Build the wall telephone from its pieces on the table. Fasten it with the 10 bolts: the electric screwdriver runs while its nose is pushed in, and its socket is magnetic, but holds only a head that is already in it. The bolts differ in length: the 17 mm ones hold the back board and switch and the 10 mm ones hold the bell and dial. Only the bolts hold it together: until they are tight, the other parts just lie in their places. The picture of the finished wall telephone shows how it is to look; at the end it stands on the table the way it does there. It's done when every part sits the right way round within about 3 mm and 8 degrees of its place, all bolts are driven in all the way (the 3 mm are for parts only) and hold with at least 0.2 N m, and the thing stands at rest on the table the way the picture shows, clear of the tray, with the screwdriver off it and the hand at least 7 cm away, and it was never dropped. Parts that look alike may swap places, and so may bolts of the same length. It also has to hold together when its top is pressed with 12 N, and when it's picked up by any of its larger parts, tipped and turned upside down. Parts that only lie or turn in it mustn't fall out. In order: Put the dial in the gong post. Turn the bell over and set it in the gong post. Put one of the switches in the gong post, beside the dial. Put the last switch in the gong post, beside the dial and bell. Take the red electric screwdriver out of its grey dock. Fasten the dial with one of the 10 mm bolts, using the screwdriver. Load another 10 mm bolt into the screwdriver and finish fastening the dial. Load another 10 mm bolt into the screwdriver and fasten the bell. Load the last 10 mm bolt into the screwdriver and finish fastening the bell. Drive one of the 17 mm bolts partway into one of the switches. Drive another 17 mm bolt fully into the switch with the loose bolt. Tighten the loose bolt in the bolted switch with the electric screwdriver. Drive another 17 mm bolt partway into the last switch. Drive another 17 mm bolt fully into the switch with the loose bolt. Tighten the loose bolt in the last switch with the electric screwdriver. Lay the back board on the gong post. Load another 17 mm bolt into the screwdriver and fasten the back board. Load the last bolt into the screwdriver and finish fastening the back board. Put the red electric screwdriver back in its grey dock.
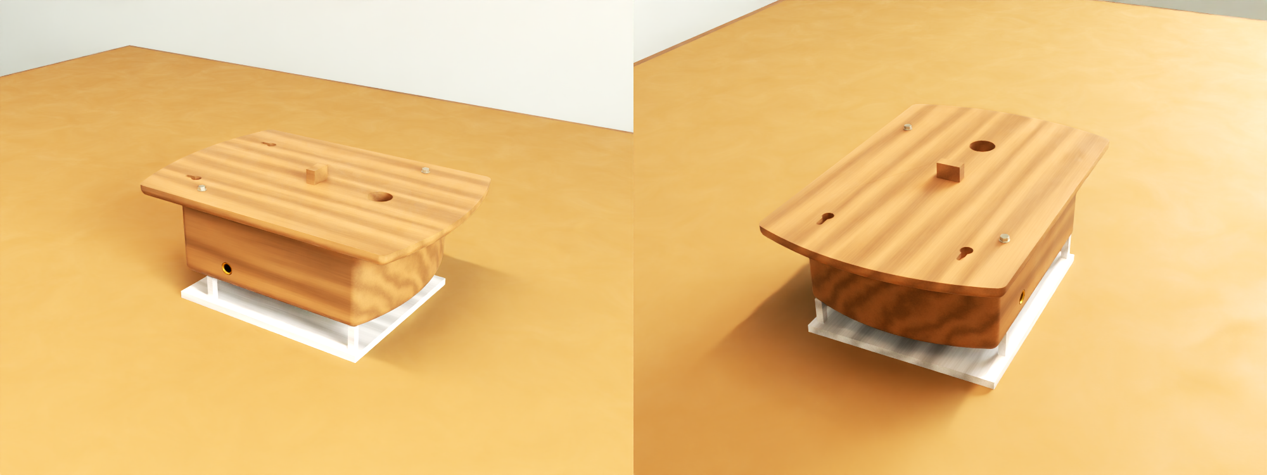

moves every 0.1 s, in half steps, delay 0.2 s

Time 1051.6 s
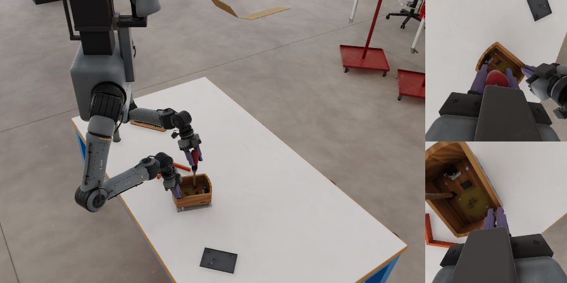C540 R470856573527596497488501401008e393789510 L490824597531589466425501434040e401801664

hold
hold
hold
hold
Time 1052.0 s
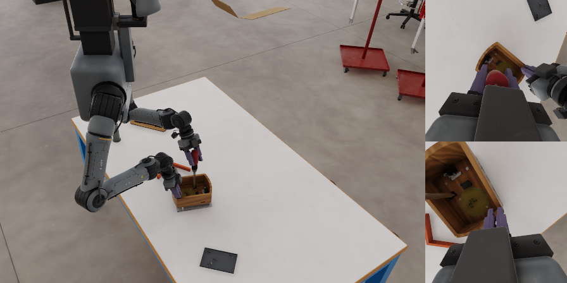C540 R470856573527596497488501401008e393789510 L490824597531589466425501434040e401801663

hold
hold
hold
hold
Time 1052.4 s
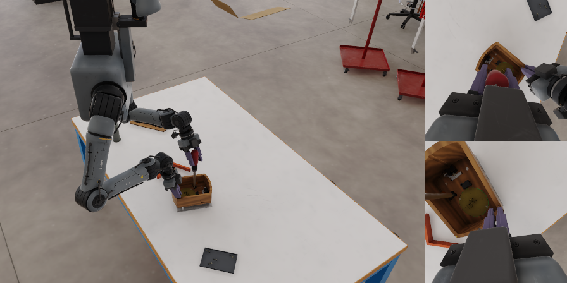C540 R470856573527596497488501401008e393789510 L490824597531589466425501434040e401801663

hold
hold
hold
hold
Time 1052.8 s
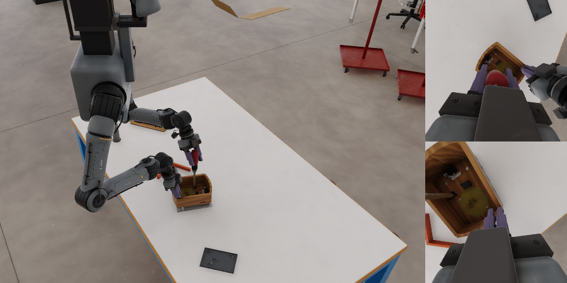C540 R470856573527596497488501401008e393789510 L490824597531589466425501434040e401801664

hold
hold
hold
hold
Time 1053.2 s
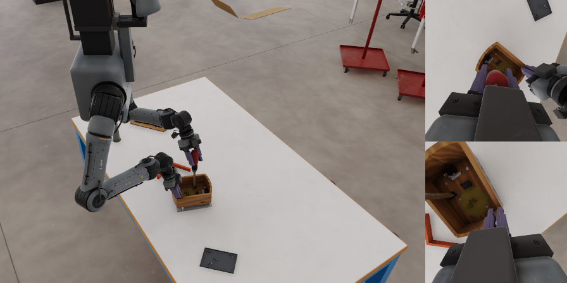C540 R470856573527596497488501401008e393789510 L490824597531589466425501434040e401801664

hold
hold
hold
hold
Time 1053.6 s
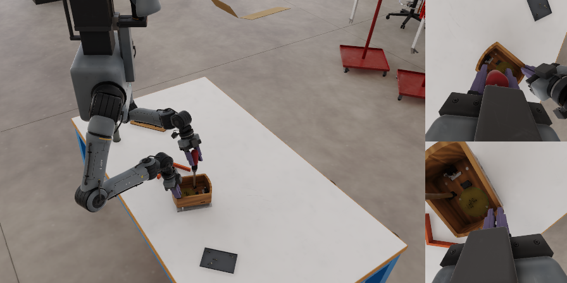C540 R470856573527596497488501401008e393789510 L490824597531589466425501434040e401801663

hold
hold
hold
hold
